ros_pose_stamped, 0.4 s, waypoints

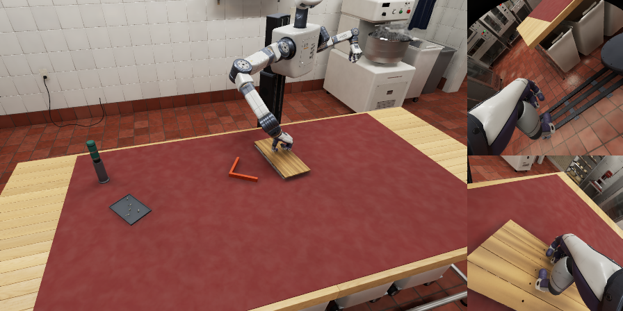R 382 -570 18, -6 -1 -100, 37 93 -3, 17, tips 17 24 107, 17 70 108, 7 43 74, -10 40 66, -21 39 60. L 117 733 92, -1 0 -100, -82 58 0, 17, tips 17 -24 106, 17 -70 108, 6 -43 74, -10 -40 66, -21 -39 59. Base. Camera 1014 -1553 833, -56 58 -59, 72 70 0
right_pose: {position: {x: 0.3823, y: -0.5699, z: 0.0177}, orientation: {x: -0.188, y: -0.982, z: 0.012, w: 0.029}}
right_gripper: {position: 0.0172}
right_thumb: {thumb_x: 0.0168, thumb_y: 0.0243, thumb_z: 0.1067}
right_index: {index_x: 0.0169, index_y: 0.0696, index_z: 0.1078}
right_middle: {middle_x: 0.0066, middle_y: 0.0435, middle_z: 0.0739}
right_ring: {ring_x: -0.0097, ring_y: 0.0404, ring_z: 0.0664}
right_little: {little_x: -0.0213, little_y: 0.0391, little_z: 0.0595}
left_pose: {position: {x: 0.1169, y: 0.7334, z: 0.0916}, orientation: {x: 0.461, y: -0.887, z: -0.001, w: 0.003}}
left_gripper: {position: 0.0171}
left_thumb: {thumb_x: 0.0170, thumb_y: -0.0245, thumb_z: 0.1062}
left_index: {index_x: 0.0169, index_y: -0.0697, index_z: 0.1079}
left_middle: {middle_x: 0.0065, middle_y: -0.0434, middle_z: 0.0741}
left_ring: {ring_x: -0.0097, ring_y: -0.0398, ring_z: 0.0663}
left_little: {little_x: -0.0210, little_y: -0.0389, little_z: 0.0592}
base: {forward: 0.0000, left: 0.0000, turn_left: 0.000}

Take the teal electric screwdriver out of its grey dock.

right_pose: {position: {x: 0.3823, y: -0.5699, z: 0.0377}, orientation: {x: -0.192, y: -0.981, z: 0.012, w: 0.029}}
right_gripper: {position: 0.0175}
right_thumb: {thumb_x: 0.0168, thumb_y: 0.0244, thumb_z: 0.1066}
right_index: {index_x: 0.0168, index_y: 0.0696, index_z: 0.1078}
right_middle: {middle_x: 0.0066, middle_y: 0.0435, middle_z: 0.0740}
right_ring: {ring_x: -0.0098, ring_y: 0.0406, ring_z: 0.0654}
right_little: {little_x: -0.0213, little_y: 0.0390, little_z: 0.0589}
left_pose: {position: {x: 0.1307, y: 0.7120, z: 0.0916}, orientation: {x: 0.460, y: -0.888, z: 0.001, w: 0.007}}
left_gripper: {position: 0.0546}
left_thumb: {thumb_x: 0.0150, thumb_y: 0.0038, thumb_z: 0.1232}
left_index: {index_x: 0.0152, index_y: -0.1010, index_z: 0.1250}
left_middle: {middle_x: 0.0064, middle_y: -0.0434, middle_z: 0.0742}
left_ring: {ring_x: -0.0097, ring_y: -0.0399, ring_z: 0.0663}
left_little: {little_x: -0.0208, little_y: -0.0388, little_z: 0.0592}
base: {forward: 0.0004, left: 0.0007, turn_left: 0.000}
